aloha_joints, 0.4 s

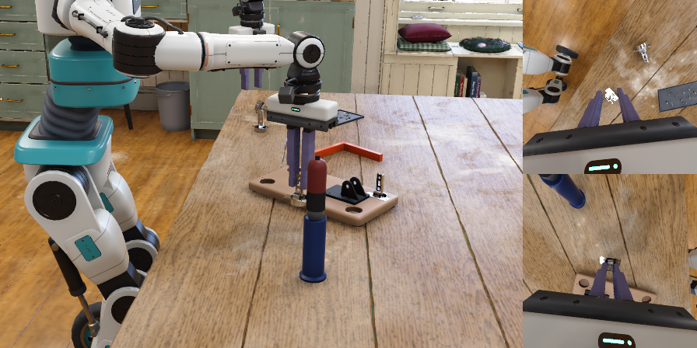R joints 74 66 -78 85 -96 87 145, 482 -439 103, 0 0 -100, -80 60 0, 15. L joints 96 53 -103 110 -90 81 0, 433 244 126, 0 0 -100, 83 56 0, 35. Torso joints 354. Base. Camera 300 -1710 619, 8 93 -36, 100 -8 1
[1.668, 0.928, -1.800, 1.913, -1.568, 1.408, 0.004, 0.28, 1.291, 1.144, -1.363, 1.475, -1.677, 1.510, 2.530, 0.12, 0.354, 0.000, 0.000, 0.000]

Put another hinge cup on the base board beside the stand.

[1.641, 1.078, -1.799, 1.821, -1.580, 1.401, -0.012, 0.45, 1.321, 1.062, -1.357, 1.377, -1.688, 1.538, 1.884, 0.00, 0.354, 0.000, 0.000, 0.000]
